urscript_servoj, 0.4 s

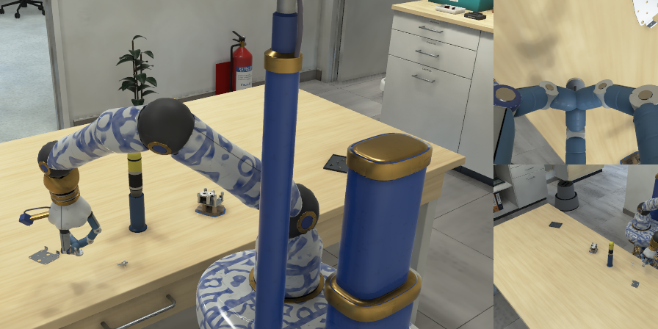R joints -84 46 -55 99 30 53 68, 428 308 87, 15 -15 -98, 68 -71 22, 0, tips 0 -6 132, 6 3 133, -7 4 133. Torso joints 455. Base. Camera -746 758 884, 71 -56 -43, -61 -79 3
servoj([-1.4738, 0.7946, -0.9555, 1.7278, 0.5176, 0.9285, 1.1809])
rq_move(255)
set_thumb([0.000, -0.006, 0.132])
set_index([0.006, 0.003, 0.133])
set_middle([-0.007, 0.004, 0.133])
set_torso([0.455])
set_base([0.000, 0.000, 0.0000])

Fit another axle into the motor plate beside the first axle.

servoj([-1.3480, 0.6283, -0.9297, 1.9250, 0.4487, 0.8038, 0.7773])
set_thumb([0.000, 0.002, 0.127])
set_index([-0.007, -0.005, 0.120])
set_middle([0.005, -0.002, 0.123])
set_base([0.000, 0.000, -0.0001])
